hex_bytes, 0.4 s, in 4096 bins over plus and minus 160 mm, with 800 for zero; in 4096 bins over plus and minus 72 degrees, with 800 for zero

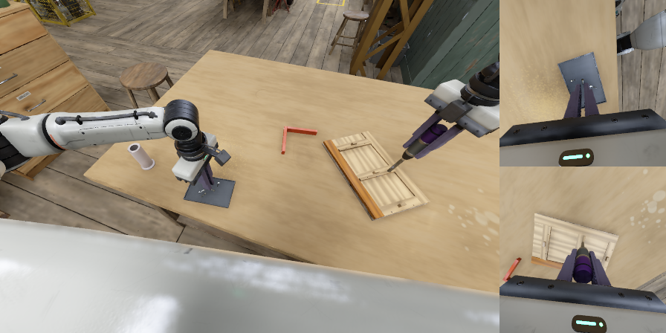R 464 391 317, 1 100 0, 37 0 -93, 29. L -128 496 262, 0 100 0, -36 0 -93, 8. Base. Camera 539, 0 84 55, 100 0 0

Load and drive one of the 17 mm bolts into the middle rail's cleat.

7FE808805800800800FFF800800800800800800EF4800800800
